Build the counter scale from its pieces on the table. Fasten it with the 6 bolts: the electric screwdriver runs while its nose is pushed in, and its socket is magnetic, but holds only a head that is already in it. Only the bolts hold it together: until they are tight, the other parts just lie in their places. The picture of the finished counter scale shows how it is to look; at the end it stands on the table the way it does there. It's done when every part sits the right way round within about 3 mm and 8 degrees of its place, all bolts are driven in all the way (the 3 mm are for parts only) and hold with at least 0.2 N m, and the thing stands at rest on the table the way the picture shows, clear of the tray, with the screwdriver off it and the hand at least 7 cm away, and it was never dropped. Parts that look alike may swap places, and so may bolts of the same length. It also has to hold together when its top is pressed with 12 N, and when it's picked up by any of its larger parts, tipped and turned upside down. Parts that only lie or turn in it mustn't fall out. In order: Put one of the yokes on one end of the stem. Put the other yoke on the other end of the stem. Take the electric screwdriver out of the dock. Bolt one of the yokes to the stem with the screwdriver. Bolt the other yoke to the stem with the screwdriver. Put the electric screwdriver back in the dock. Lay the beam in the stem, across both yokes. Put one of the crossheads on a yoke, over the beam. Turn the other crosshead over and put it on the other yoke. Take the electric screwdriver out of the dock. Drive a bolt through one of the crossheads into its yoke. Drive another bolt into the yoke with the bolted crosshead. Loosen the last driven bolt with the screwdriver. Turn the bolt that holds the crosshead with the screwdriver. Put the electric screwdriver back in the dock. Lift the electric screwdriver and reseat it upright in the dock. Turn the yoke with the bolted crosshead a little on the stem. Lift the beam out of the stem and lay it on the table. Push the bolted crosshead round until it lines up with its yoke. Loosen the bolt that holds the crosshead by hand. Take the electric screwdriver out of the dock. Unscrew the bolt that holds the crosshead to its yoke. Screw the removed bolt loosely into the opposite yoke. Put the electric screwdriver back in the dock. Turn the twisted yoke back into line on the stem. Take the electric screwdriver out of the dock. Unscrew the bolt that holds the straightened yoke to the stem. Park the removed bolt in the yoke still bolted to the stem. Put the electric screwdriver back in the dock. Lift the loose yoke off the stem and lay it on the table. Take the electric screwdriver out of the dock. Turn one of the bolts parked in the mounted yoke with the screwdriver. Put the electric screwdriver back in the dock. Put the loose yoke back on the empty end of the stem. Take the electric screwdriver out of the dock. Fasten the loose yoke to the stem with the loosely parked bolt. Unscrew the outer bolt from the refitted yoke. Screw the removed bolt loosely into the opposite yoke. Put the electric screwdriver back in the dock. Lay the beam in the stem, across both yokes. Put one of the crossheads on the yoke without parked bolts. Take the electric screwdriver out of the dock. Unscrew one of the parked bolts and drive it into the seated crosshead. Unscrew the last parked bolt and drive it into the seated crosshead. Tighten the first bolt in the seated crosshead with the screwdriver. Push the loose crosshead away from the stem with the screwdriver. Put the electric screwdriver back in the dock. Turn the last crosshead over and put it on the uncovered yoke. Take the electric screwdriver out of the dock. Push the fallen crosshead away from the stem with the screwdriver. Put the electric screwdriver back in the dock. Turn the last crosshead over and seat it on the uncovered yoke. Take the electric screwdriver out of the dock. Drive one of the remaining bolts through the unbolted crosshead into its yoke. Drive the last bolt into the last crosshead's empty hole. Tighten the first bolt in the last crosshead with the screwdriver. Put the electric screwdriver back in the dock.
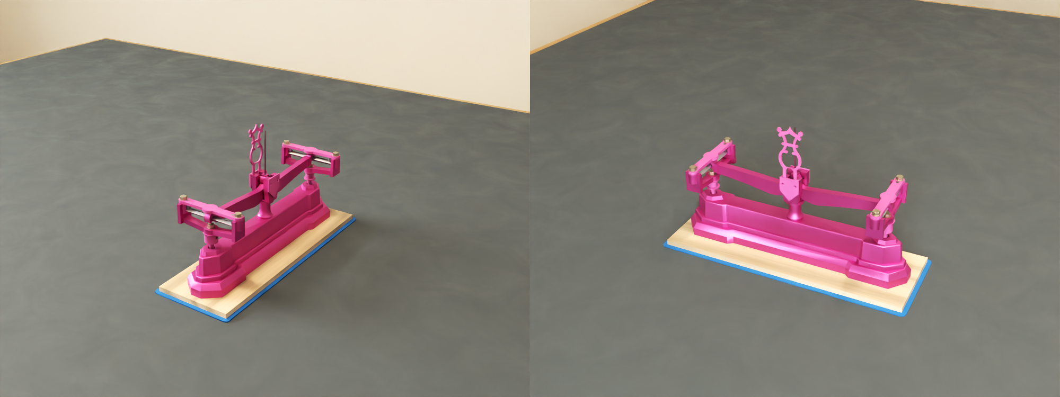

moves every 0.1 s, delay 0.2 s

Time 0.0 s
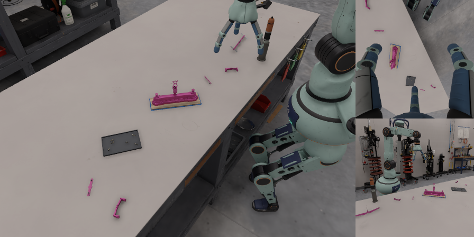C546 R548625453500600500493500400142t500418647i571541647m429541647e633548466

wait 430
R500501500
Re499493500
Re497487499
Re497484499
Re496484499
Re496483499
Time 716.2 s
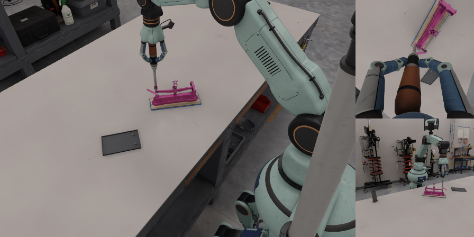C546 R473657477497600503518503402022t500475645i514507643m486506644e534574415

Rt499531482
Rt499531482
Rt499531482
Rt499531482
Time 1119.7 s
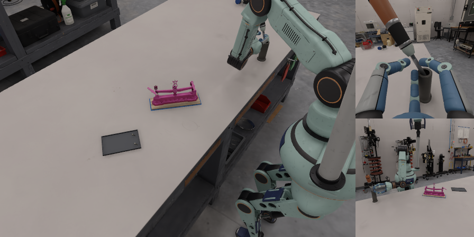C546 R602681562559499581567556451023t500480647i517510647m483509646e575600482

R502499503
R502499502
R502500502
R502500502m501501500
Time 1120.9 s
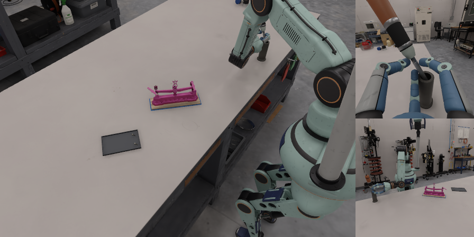C546 R604681565559499581567556451022t500481647i517510647m483510647e577601484

R500500500
hold
R500500499m500502500
hold
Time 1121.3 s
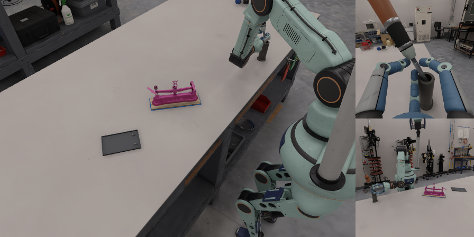C546 R604681565559499581567556451022t500481647i517510647m483509646e577601484

hold
hold
hold
hold
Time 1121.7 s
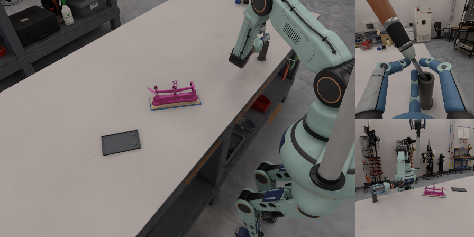C546 R604681565559499581567556451023t500481647i517510647m483509646e577601484

Rm501502500
hold
hold
hold
hold
Rm501503500
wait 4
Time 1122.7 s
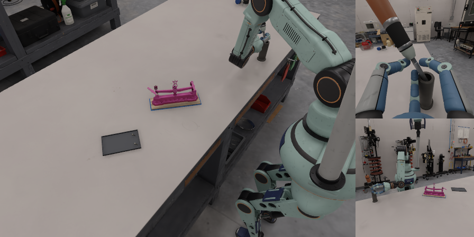C546 R604681565559499581567556451023t500481647i517510647m483510646e577601484

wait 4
Rm501502501
hold
Rt500499499
hold
hold
hold
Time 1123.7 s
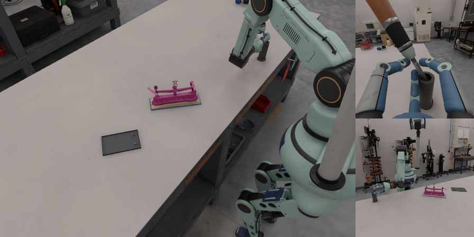C546 R604681565559499581567556451023t500480646i517510647m483510647e577601484

Rt500499501
Rm501503499
Rt500500501
hold
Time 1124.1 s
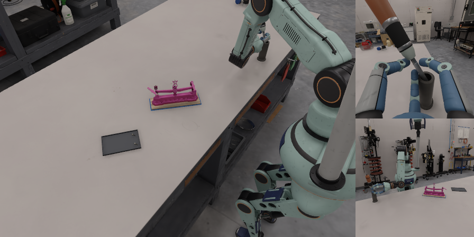C546 R604681565559499581567556451023t500480646i517510647m483510647e577601484

hold
hold
hold
hold
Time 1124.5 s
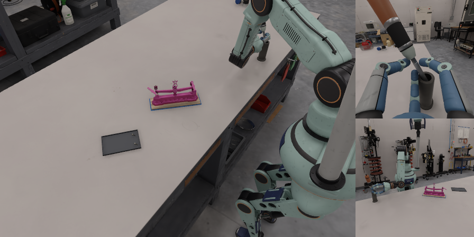C546 R604681565559499581567556451023t500481647i517510647m483510646e577601484

hold
hold
hold
hold
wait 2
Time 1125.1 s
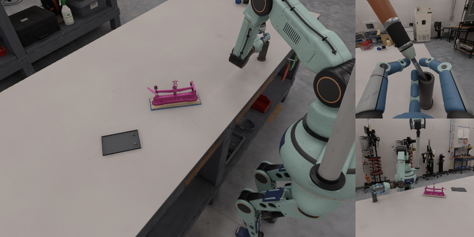C546 R604681565559499581567556451023t500481647i517510647m483510646e577601484

Rm501502501
hold
hold
hold
hold
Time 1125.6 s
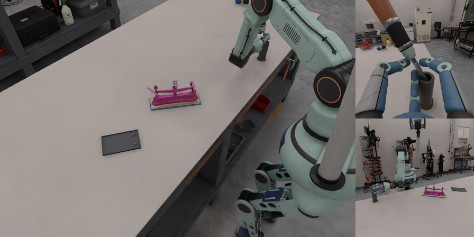C546 R604681565559499581567556451023t500481647i517510647m483510647e577601484

hold
hold
Rm501502499
hold
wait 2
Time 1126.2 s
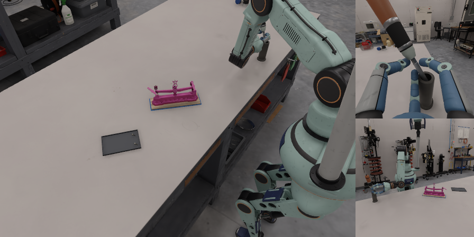C546 R604681565559499581567556451023t500481647i517510647m483510647e577601484

hold
Rm501503500
hold
hold
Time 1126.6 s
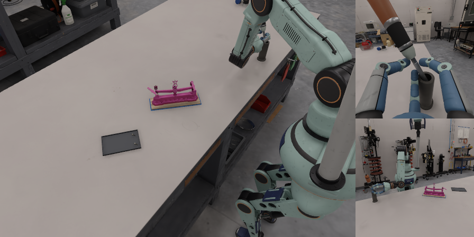C546 R604681565559499581567556451023t500481647i517510647m483510646e577601484

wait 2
Rt500499501
Rt500502500i497498499m502500500
Rt500504499i495497498m504498499
hold
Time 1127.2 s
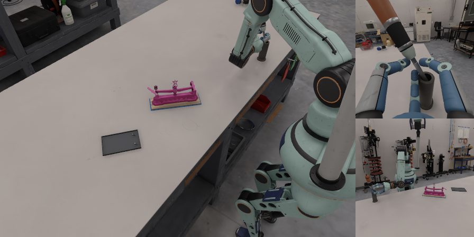C546 R604681565559499581567556451023t500481647i516510647m483510646e577601484

Rt500503499m504498499
Ri496498499m504499499
Rt500502499
hold
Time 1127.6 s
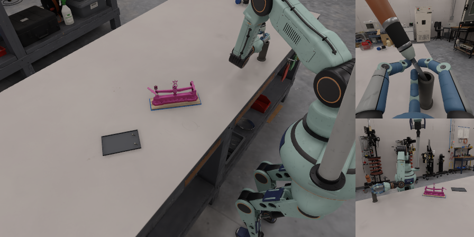C546 R605681565559499581567556451016t500484646i514508646m486507646e577601484

hold
hold
Ri496497498
hold
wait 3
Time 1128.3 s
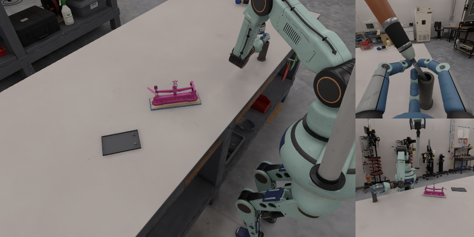C546 R605681565559499581567556451015t500485646i514508646m486506646e577601484

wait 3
Rt500501500
Rt500504499i493495496m505499498
Rt500506497i490493494m509497496
Rt500506497i489493494
Rt500506497m507499497
Ri489492494m506501498
Rt500505498m505502499
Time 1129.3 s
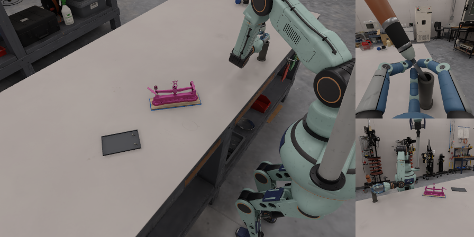C546 R605681565559499581567556451010t500487645i513508646m489503644e577601484

hold
Rm506503499
Ri489491494
hold
Ri490491494m506503498
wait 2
Rm506504498
Ri489491493m505504499
hold
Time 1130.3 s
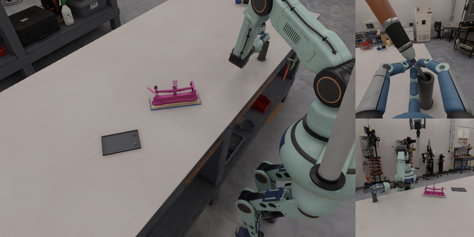C546 R605681565559499581567556451010t500487645i513507646m490504644e577601484

Rt501508496i483487488m511501495
Rt501512494i479485485m516499492
Rt501512494i478485484m516499492
Rt501511494m515500493
Rt501509495i479485485m513502494
Rt501509495
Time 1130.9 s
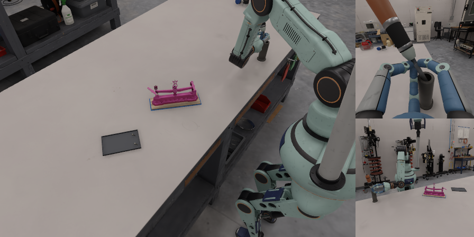C546 R605681565559499581567556451006t500490644i513507646m492502643e577601484

Rt501509495m513503495
Rt501509495i479484484
Rt501509495m513504495
Rt501509495
Rt501509495
Rt501509495m513505495
Rt501508495
Rt501508496m512506496
Rt501508496i478483483
Rt501508496
Rt501516490i466477467m521500488
R500500500t501520486i462475460m527497483
Rt501520486i462475459
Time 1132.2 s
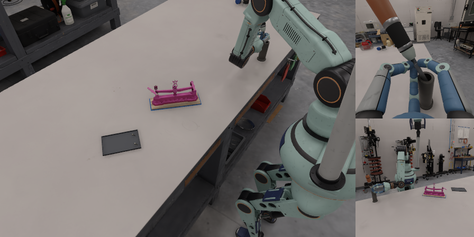C546 R605681565559499581567556451006t500490644i513507646m492502643e577601484

Rt502519488i465477465
Rt502518488m525499484
Rt502518488i464476464
Rt502517489m525499485
Rt502517489m525500485
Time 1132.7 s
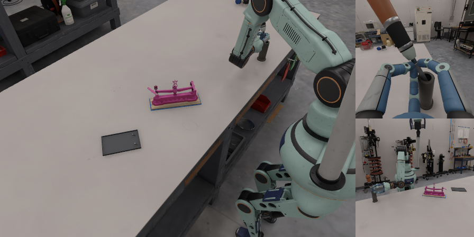C546 R604681565559499581567556451004t500492642i513507646m493501642e577601484

Rt502517489i464476463
Rt502517489
Rt502517489m525501486
Rt502516490
Rt502516489i464476462
Rt502516490m524502486
Rt502516490
Rt502516490
Rt502516490m524503486
Rt502516490i464476461m524503487
Rt502515490m524504487
Rt502515491
Rt502515491i463476461
Rt503515491m524505488
Rt503515491i463476460
Rt503515491
Rt503515491
Rt503515491m523505488
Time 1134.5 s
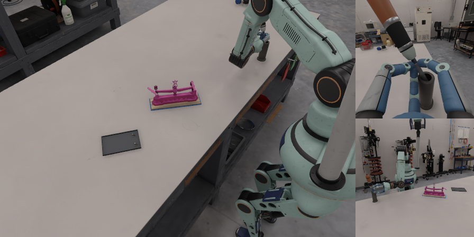C546 R604681565559499581567556451004t500492643i513507645m493502643e577601484

Rt503514491
Rt503514491i463476459
Rt503514491
Rt503514491
Rt503514491
Rt503514491
Rt503514491
Rt503514491
Rt503514492
Rt503514492
Rt503514492
Rt503514491
Rt503514491m523505489
Rt503514491
Rt503514491
Rt503514491m523505488
Rt503514491
Rt503514491
Rt503514491
Rt503514491
Rt503514491
Rt503514491
Rt503514492
Rt503514492
Rt503514492
Rt503514491
Rt503514491
Rt503514491
Rt503514492
Rt503514492
Rt503514492
Rt503514491
Rt503514491
Rt503514491
Rt503514492
Rt503514492
Rt503514492
Rt503514491
Rt503514491
Rt503514491
Rt503514492
Rt503513492
Rt503513492
Rt503514492
Rt503514492
Rt503514492
Rt503514491
Rt503514491
Rt503514491
Rt503513492
Rt503513492
Rt503513492
Rt503513492i462476459
Rt503513492
Rt503513492
Rt503513492
Rt503513492
Rt503513492
Rt503513492
Rt503513492
Rt503513492
Rt503513492
Rt503513492
Rt503513492
Rt503513492
Rt503513492
Rt503513492
Rt503513492
Rt503513492
Rt503513492
Rt503513492
Rt503513492
Rt503513492
Rt503513492
Rt503513492
Rt503513492
Rt503513492
Rt503513492
Rt503513492
Rt503513492
Rt503513492
Rt503513492
Rt503513492
R500499499501500501500t503513492
R501499499501500502500t503513492
R501499499502500502500t503513492
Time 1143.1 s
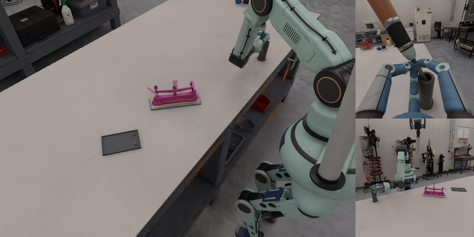C546 R604681565559499581567556451004t500492643i513507645m493502643e577601484

R502499499502500503500t503513492
R502498499502500503500t503513492
R502498498503500503500t503513492
R502498498503500503500t503513492
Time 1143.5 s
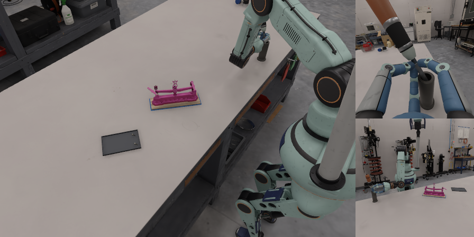C546 R605681565559499581565560453004t500492643i513507645m493502643e577600484

R502498498502500503500t503513492
R502498498502500503500t503513492
R503498498503500503500t503513492
R503498498503500504500t503513492
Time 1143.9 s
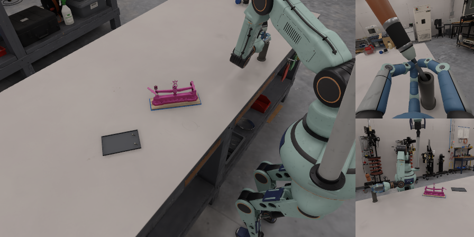C546 R606680564559499581562565456004t500492643i513507645m493502643e577599484

R503498498502500503500t503513492i462477459
R503499498502500503500t503513492
R503499498503500503500t503513492
R503499498503500503500t503513492
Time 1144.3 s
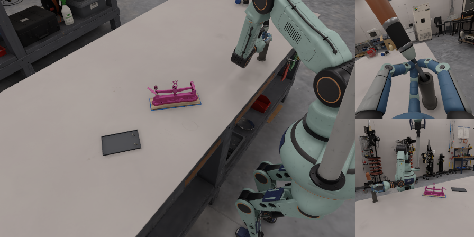C546 R606679564559499581558570458004t500492643i513507645m493502643e578598484

R503499499502500503500t503513492
R503499499502501503500t503513492
R502500499503501503500t503513492
R502500499503500503500t503513492
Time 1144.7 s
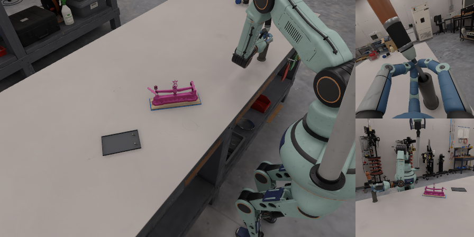C546 R607679563559499581554574461004t500493643i513508645m493502643e578598483

R503499498502500503500t503513492
R503499498502500503500t503513492
R503499498503500503500t503513492
R502499498503500503500t503513492i463476459
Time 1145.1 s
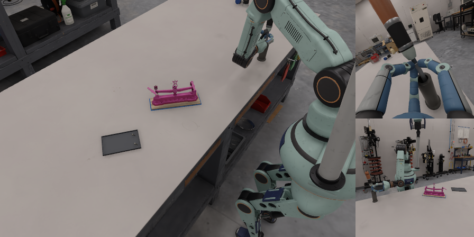C546 R608679562560499580550578463004t500493643i513508645m493502643e578598483

R502499498502500503500t503513492
R503499498502500503500t503513492
R503499499503500503500t503513492
R502499499502500502500t503513492
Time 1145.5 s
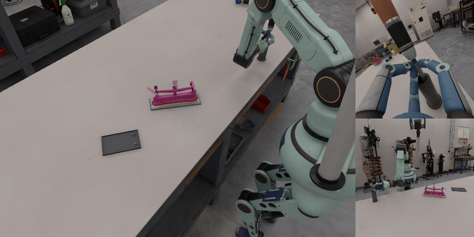C546 R609679562560499580546582466004t500493643i513508645m493502643e579597483

R501499499501500501500t503513492
R501499499501500501500t503513492
Rt503513492
Rt503513492
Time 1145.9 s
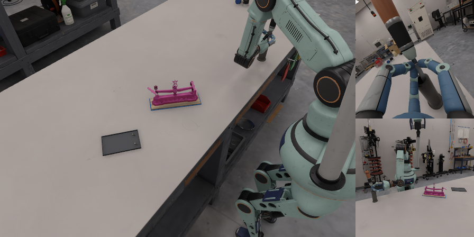C546 R610679561560499580543585469004t500493643i513508645m493502643e579597483

Rt503513492
Rt503513492
Rt503513492
Rt503513492
Rt503513492i463475459
Rt503513492
Rt503513492
Rt503513492
Rt503513492
Rt503513492
Rt503513492
Rt503513492
Rt503513492
Rt503513492
Rt503513492
Rt503513492
Rt503513492
Rt503513492
Rt503513492
Rt503513492
Rt503513492
Rt503513492
Rt503513492m524505487
Rt503513492
Rt503513492
Rt503513492
Rt503513492
Rt503513492
Rt503513492
Rt503513492
Rt503513492
Rt503513492
Rt503513492
Rt503513492
Rt503513492
Rt503513492
Rt503513492
Rt503513492
Rt503513492
Rt503513492
Rt503513492
Rt503513492
Rt503513492
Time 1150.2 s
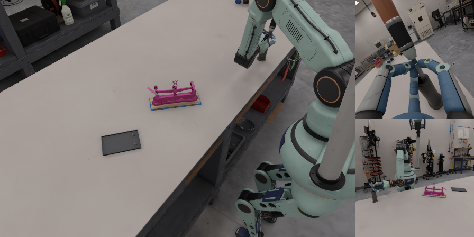C546 R610679561560499580542585469004t500493643i513508645m493502643e579597483

Rt503513492
Rt503513492
Rt503513492
Rt503513492
Rt503513492
Rt503513492
Rt503513492
Rt503513492
Rt503513492
Rt503513492
Rt503513492
Rt503513492
Rt503513492
Rt503513492
Rt503513492
Rt503513492
Rt503513492
Rt503513492
Rt503513492
Rt503513492
Rt503513492
Rt503513492
Rt503513492
R500500500500500499500t503513492
Rt503513492
R499500500501500499500t503513492
R499500500502500498500t503513492
R499500501502500498500t503513492
R499500501502500498500t503513492i463475459
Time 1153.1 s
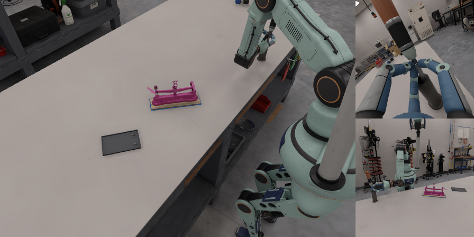C546 R610679561560498580543585470004t500493643i513508645m493502643e579598484

R499500500502500498500t503513492
R499500500502500498500t503513492
R499500500502500497500t503513492
R499500501t503513492
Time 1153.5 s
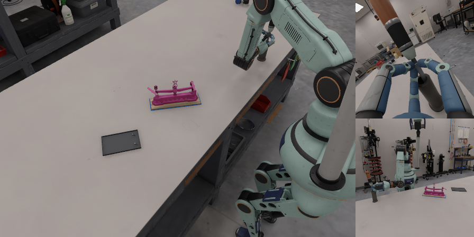C546 R609679561560494580545585472004t500493643i513507645m493502643e578600484

R499500501502500498500t503513492
R499500500502500498500t503513492
R499500500502500498500t503513492
R499499500502500497500t503513492
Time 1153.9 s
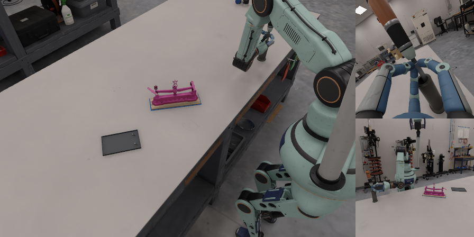C546 R609679562559490580548584475004t500493643i514507645m493502643e578603485

R499499501502500497500t503513492
R499499501502500498500t503513492
Rt503513492
R500497500501500499500t503513492m523504487
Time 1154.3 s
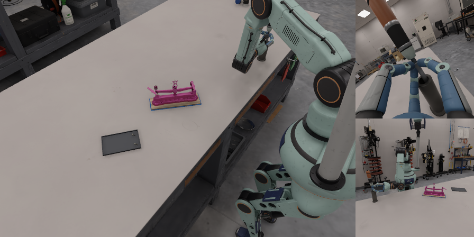C546 R608678562559485579551583477004t500493643i514506645m493502643e578605486

R500495500t500520484i466486474m526486475
R500495500t500521484
R500495500i465486473
R500495500t500519486m525487477
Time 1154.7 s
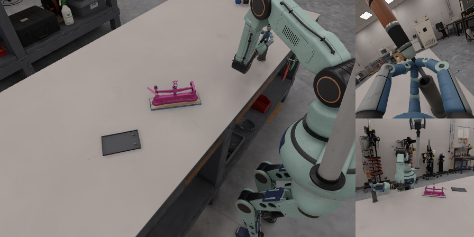C546 R608677562559484579552583478002t500493643i513502644m494501642e578604486

R500495500
R500496500i467483471
R500496500
R500496499
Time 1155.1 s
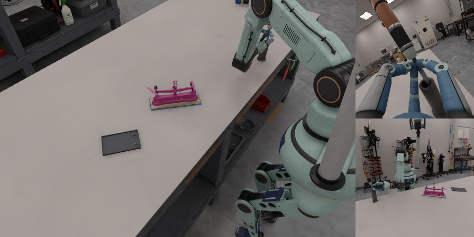C546 R608675562559484579552583478000t500494642i512505645m494502642e578603485

R500497499
R500498500
hold
hold
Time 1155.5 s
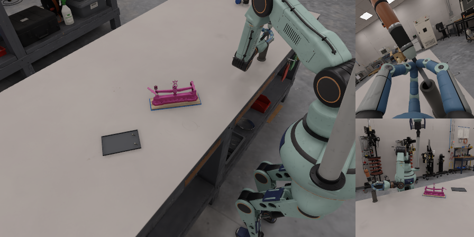C546 R608674562559484579552583478000t500494642i512505645m494501642e578602485

hold
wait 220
R500500500
R501501500
R501502499
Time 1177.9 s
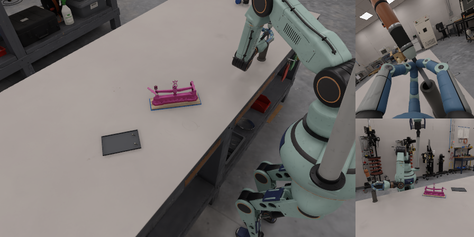C546 R608674562559484579552583478000t500494642i511505645m494502642e578602485

R500502499
R500502500
R500503501
R500503500
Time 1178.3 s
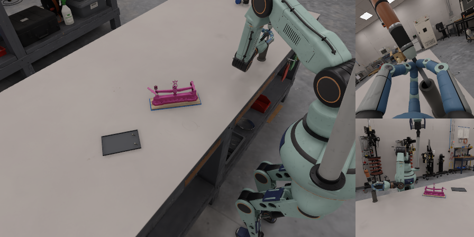C546 R608675562559484579552583478000t500494642i511505645m494501642e578603485

R500502500
R500502499
R500503499
R500503499
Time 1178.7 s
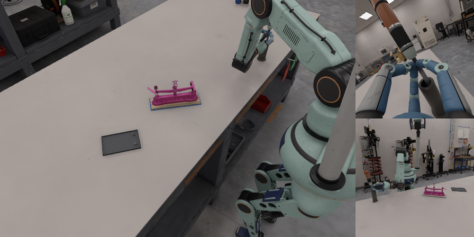C546 R608677562559484579552583478000t500494642i511505645m494501642e578604486

R500502500
R500502500
hold
R500501500
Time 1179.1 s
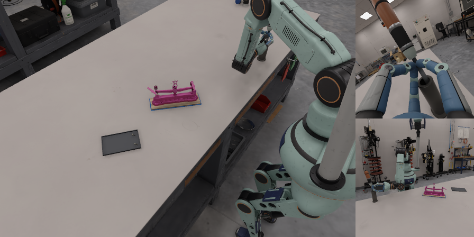C546 R608678562559484579552583478000t500494642i511505645m494501642e578605486

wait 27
R500500500
hold
R500500500499500501500
R500499500499500502500
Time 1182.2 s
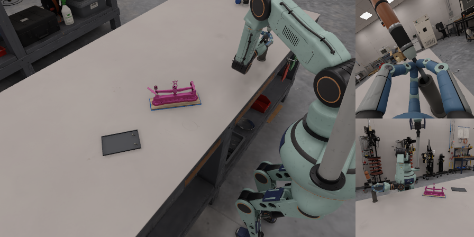C546 R608678562559484579552583478000t500494642i511505645m494501642e578606486

R501499501499500502500
R501499501498500502500
R501499501498500502500
R500499501499500502500
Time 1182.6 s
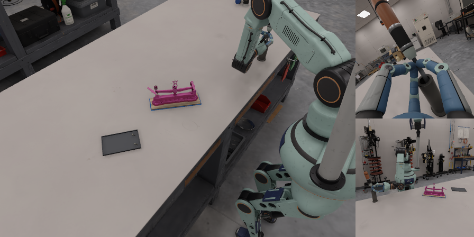C546 R608679562559488580549584476000t500494642i511505645m494501642e578604485

R500499501498500502500
R501498501498500502500
R501498501499500503500
R501499501498500503500
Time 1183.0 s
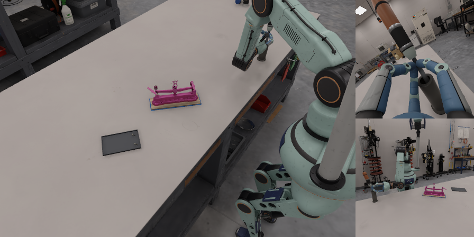C546 R608678563559491580547584474000t500494642i511505645m494501642e578602485

R501499501498500502500
R501499501498500502500
R500499501498500502500
R500499501499500502500
